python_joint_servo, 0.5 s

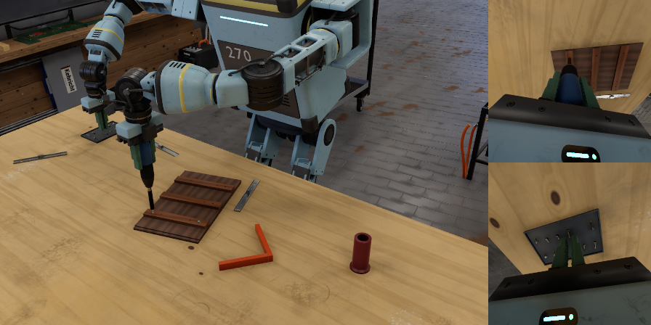R joints 40 93 -62 105 -99 50 -70, 288 -550 33, -1 0 -100, 100 -6 0, 8. L joints 99 4 -86 67 80 -89 -26, 535 -18 181, 0 0 -100, -100 0 0, 35. Torso joints 468. Base. Camera 1262 930 836, -66 -56 -50, -63 78 -3
right.servo_j([0.697, 1.615, -1.089, 1.825, -1.735, 0.880, -1.228])
right.gripper.move(0.008)
left.servo_j([1.732, 0.063, -1.504, 1.176, 1.399, -1.562, -0.459])
left.gripper.move(0.035)
torso.move(0.468)
base.move(0.000, 0.000, 0.000)

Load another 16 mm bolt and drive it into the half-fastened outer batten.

right.servo_j([0.697, 1.616, -1.089, 1.825, -1.736, 0.878, -1.228])
right.gripper.move(0.009)
left.servo_j([1.726, 0.063, -1.506, 1.175, 1.393, -1.557, -0.460])
left.gripper.move(0.000)
